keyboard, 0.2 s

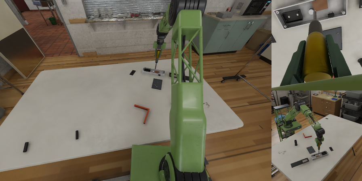R 219 540 943, -4 99 -13, 97 1 -24, 35. Base. Head 2 48. Camera 747, 0 74 67, 100 0 0

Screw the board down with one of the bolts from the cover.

> a2 f3 e1 x35
